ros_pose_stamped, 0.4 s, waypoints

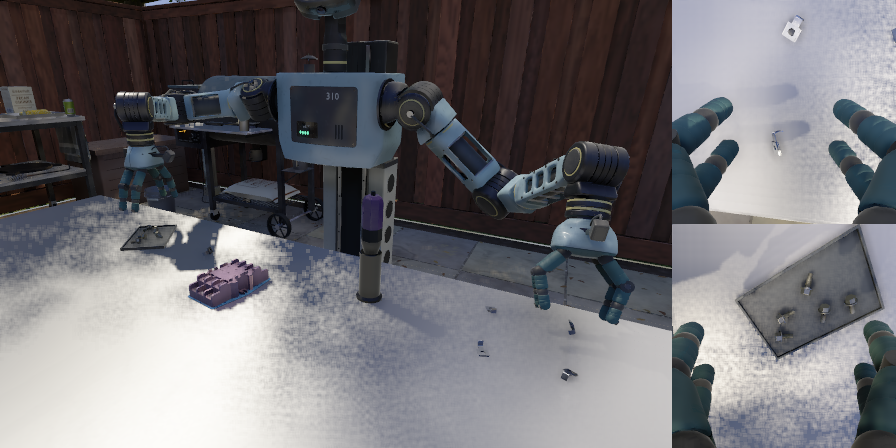R 401 -330 91, 0 0 -100, 99 17 0, 112, tips 19 -66 131, 19 66 131, -19 66 131, -19 -66 131. L 366 601 52, 41 5 -91, 13 -99 0, 71, tips 19 43 129, 19 -45 130, -19 -45 130, -19 45 130. Base. Camera 1003 543 375, -82 -46 -34, -49 87 1
right_pose: {position: {x: 0.4011, y: -0.3297, z: 0.0911}, orientation: {x: 0.644, y: 0.765, z: 0.001, w: 0.001}}
right_gripper: {position: 0.1117}
right_thumb: {thumb_x: 0.0186, thumb_y: -0.0659, thumb_z: 0.1311}
right_index: {index_x: 0.0186, index_y: 0.0658, index_z: 0.1312}
right_middle: {middle_x: -0.0186, middle_y: 0.0658, middle_z: 0.1312}
right_ring: {ring_x: -0.0186, ring_y: -0.0658, ring_z: 0.1312}
left_pose: {position: {x: 0.3662, y: 0.6010, z: 0.0524}, orientation: {x: -0.976, y: -0.062, z: -0.210, w: 0.012}}
left_gripper: {position: 0.0712}
left_thumb: {thumb_x: 0.0186, thumb_y: 0.0427, thumb_z: 0.1287}
left_index: {index_x: 0.0186, index_y: -0.0448, index_z: 0.1301}
left_middle: {middle_x: -0.0186, middle_y: -0.0448, middle_z: 0.1301}
left_ring: {ring_x: -0.0186, ring_y: 0.0447, ring_z: 0.1301}
base: {forward: 0.0000, left: 0.0000, turn_left: 0.000}

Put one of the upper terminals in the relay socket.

right_pose: {position: {x: 0.4016, y: -0.3296, z: 0.0906}, orientation: {x: 0.644, y: 0.765, z: 0.001, w: 0.001}}
right_thumb: {thumb_x: 0.0186, thumb_y: -0.0658, thumb_z: 0.1312}
right_index: {index_x: 0.0186, index_y: 0.0657, index_z: 0.1312}
right_middle: {middle_x: -0.0186, middle_y: 0.0657, middle_z: 0.1312}
right_ring: {ring_x: -0.0186, ring_y: -0.0657, ring_z: 0.1312}
left_pose: {position: {x: 0.3658, y: 0.6015, z: 0.0177}, orientation: {x: -0.976, y: -0.052, z: -0.209, w: 0.013}}
left_gripper: {position: 0.0347}
left_thumb: {thumb_x: 0.0186, thumb_y: 0.0233, thumb_z: 0.1098}
left_index: {index_x: 0.0186, index_y: -0.0257, index_z: 0.1103}
left_middle: {middle_x: -0.0186, middle_y: -0.0257, middle_z: 0.1103}
left_ring: {ring_x: -0.0186, ring_y: 0.0256, ring_z: 0.1104}
base: {forward: 0.0000, left: 0.0001, turn_left: 0.000}
